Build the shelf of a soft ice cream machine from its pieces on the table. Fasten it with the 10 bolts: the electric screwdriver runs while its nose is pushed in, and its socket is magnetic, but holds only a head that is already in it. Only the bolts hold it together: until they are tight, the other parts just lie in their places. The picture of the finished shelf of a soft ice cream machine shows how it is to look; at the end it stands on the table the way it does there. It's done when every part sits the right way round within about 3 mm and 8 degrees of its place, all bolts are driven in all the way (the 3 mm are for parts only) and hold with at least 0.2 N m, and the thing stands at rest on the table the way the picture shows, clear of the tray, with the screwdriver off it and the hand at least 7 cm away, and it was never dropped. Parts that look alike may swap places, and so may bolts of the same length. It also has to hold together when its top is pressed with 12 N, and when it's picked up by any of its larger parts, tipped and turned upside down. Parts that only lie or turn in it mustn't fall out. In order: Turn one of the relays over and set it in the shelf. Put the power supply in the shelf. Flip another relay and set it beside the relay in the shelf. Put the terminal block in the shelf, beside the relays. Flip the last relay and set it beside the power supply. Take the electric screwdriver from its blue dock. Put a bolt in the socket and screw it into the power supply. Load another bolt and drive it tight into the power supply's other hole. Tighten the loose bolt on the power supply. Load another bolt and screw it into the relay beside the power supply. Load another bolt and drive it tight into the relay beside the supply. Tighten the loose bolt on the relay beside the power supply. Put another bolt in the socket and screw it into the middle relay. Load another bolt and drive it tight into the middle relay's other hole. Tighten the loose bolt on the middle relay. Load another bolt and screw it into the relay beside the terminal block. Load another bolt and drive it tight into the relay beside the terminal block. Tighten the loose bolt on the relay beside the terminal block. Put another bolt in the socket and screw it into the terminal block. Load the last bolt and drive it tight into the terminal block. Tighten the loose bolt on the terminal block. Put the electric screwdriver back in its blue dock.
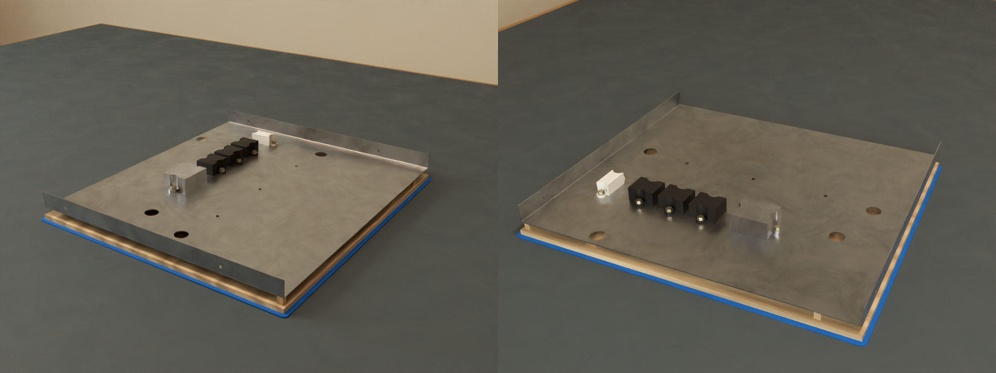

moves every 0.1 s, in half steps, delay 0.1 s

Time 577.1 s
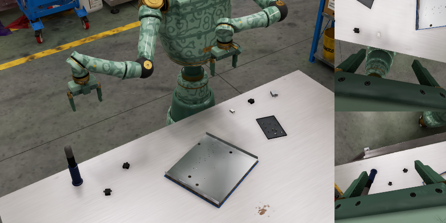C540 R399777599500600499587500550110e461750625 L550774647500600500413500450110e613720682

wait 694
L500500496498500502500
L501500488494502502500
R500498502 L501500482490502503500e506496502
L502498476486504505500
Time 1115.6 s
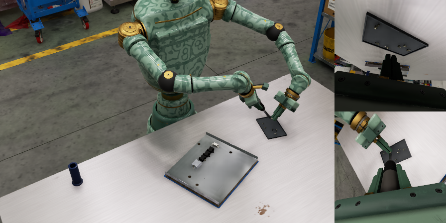C540 R588799613550582529507529405029e489753604 L608833625442574466550500413002e620759705

L492492499
L496494500
L498496500
L498496498
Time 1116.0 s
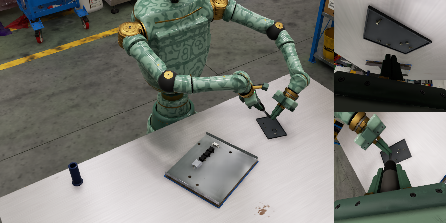C540 R588799614550582529507529405029e489753604 L607831625442574467549500413002e620758705

L498496500
L496496500
hold
hold
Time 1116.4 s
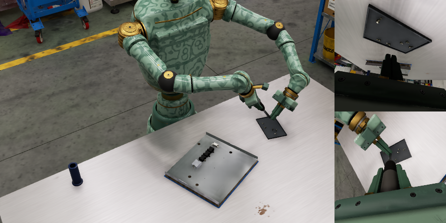C540 R588799613550582528507529404029e489753604 L606831624442574467550500413002e620758705

hold
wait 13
L498494500
L496492498
L494490498
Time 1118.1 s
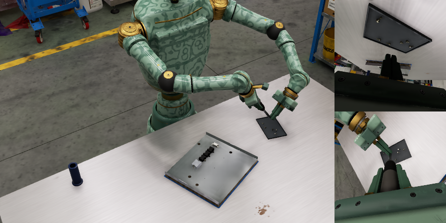C540 R588799613550582528507529404029e488753604 L606831624442574467550500413002e620758705

L494490498
L494490498498500502500
L494490498
hold
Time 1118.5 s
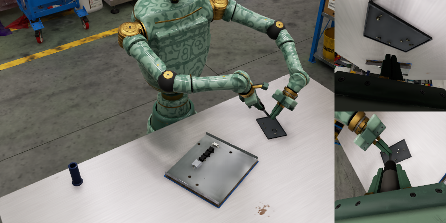C540 R588798613550582529507529405029e488753604 L606830624442575467550499413002e620757706

L496494498
L498498500
L498500500
L500500502
L500500502
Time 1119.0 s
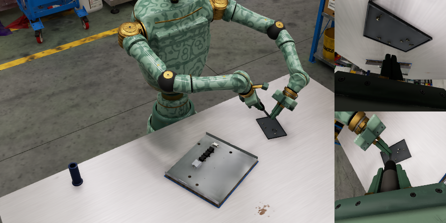C540 R588799613550582528507529405029e488753604 L606830624442574466550499413002e620758706

hold
hold
hold
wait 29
L500500500500500500514
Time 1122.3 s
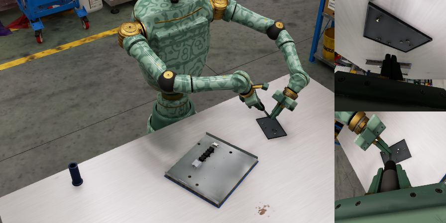C540 R588799613550582528507529404029e488753604 L606830624442574466550499413002e620758706

L500500500500500500508
L500500502
R490488497 L504508506
R479478491500500502500 L507516509500500498506
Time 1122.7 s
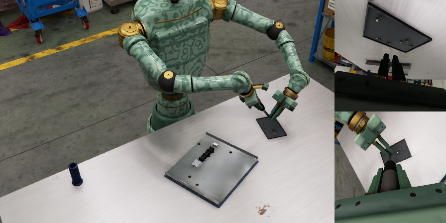C540 R588799614550582529507529405029e489753604 L606831624442574466549499413009e620758705

R454474475495500508500 L502518506509504479500
R429476459491500513500 L492514501519508455500
R411478450491500517500e446470464 L482504497526512444500
R405478448491500521500 L478498497530514440500
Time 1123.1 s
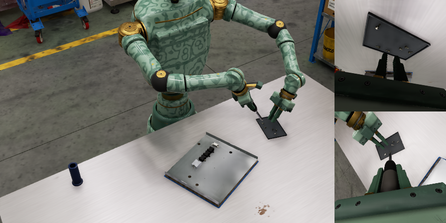C540 R576794607544587525505525403029e481749598 L606834625458588476545497411015e621755704

R405480448489500521500 L480500495530514440500
R405486450487500521500 L482506497528512446500
R405492450488500523500 L488516499518508463500
R405496448488500523500 L496522500509504483500
